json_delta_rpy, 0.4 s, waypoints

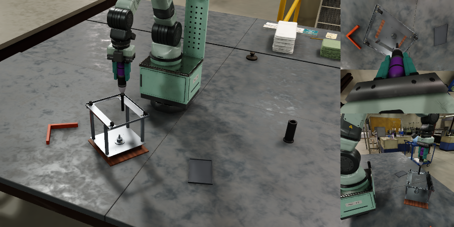R 455 -19 355, 0 0 -100, -21 98 0, 33. Camera 1627 648 1026, -79 -31 -53, -39 92 4

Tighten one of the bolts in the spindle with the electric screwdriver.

{"arm": {"position": {"x": 3.6, "y": -9.8, "z": -105.8}, "rotation": {"roll": -0.1, "pitch": 0.0, "yaw": 0.0}, "grip": 0.00}}
